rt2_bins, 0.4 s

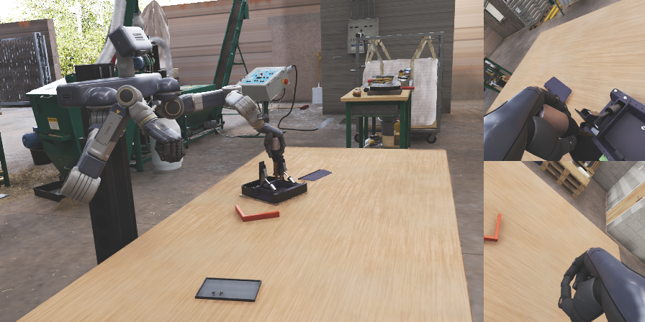R 383 -321 256, 0 1 -100, 100 0 0, 0, tips 16 44 106, 19 50 107, 6 43 71, -10 41 63, -21 39 58. L 523 261 156, 0 0 -100, -64 -77 -1, 26, tips 15 -27 124, 23 -68 125, 6 -67 124, -10 -43 56, -22 -42 51. Base. Camera 1100 -1510 580, -37 90 -23, 93 36 -6

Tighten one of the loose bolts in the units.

0 128 128 128 128 128 128 255 128 128 128 128 128 128 128 128 128 128 128 128 128 128 128 128 128 128 128 128 128 226 128 128 128 128 127 129 128 129 128 128 128 128 128 128 128 128 128 128
